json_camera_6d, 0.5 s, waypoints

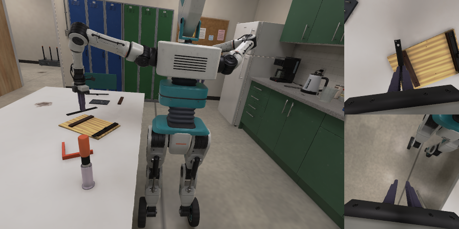R 221 -237 1425, -10 91 40, -95 3 -32, 27. L -598 -40 1185, -10 91 40, 80 32 -52, 7. Base. Camera 578, 11 -91 -40
{"right": {"position": [0.221, -0.237, 1.425], "rotation": [0.306, 0.410, -0.859, -0.946, 0.033, -0.322], "gripper": 0.027}, "left": {"position": [-0.598, -0.040, 1.185], "rotation": [0.597, -0.266, 0.757, 0.795, 0.318, -0.516], "gripper": 0.007}, "base": [0.000, 0.000, 0.000]}

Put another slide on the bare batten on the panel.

{"right": {"position": [0.222, -0.237, 1.425], "rotation": [0.306, 0.410, -0.859, -0.946, 0.033, -0.322], "gripper": 0.027}, "left": {"position": [-0.598, 0.005, 1.141], "rotation": [0.374, -0.335, 0.865, 0.922, 0.238, -0.306], "gripper": 0.000}, "base": [0.000, 0.000, 0.000]}
